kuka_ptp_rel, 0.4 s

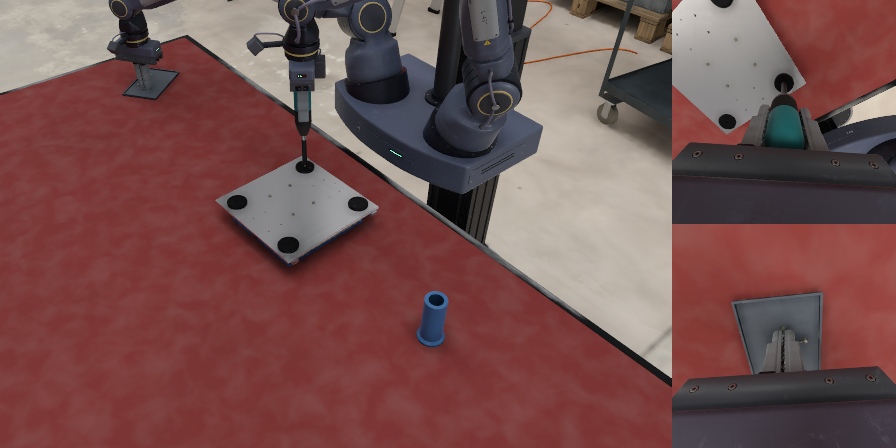R joints 18 57 -51 55 29 66 88, 491 -586 15, 0 0 -100, 60 -80 0, 2. L joints -37 29 0 97 -18 67 10, 395 5 187, 0 0 -100, -58 -81 0, 35. Torso joints 431. Base. Camera 1029 912 872, -46 -58 -67, -79 62 0

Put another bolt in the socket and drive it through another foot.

R: PTP_REL {A1 0.01, A2 0.03, A3 0.00, A4 -0.05, A5 0.00, A6 0.03, A7 0.03}
R: GRIP(0.2)
L: PTP_REL {A1 0.12, A2 0.52, A3 -0.06, A4 0.29, A5 -0.11, A6 -0.81, A7 0.10}
L: GRIP(1.1)
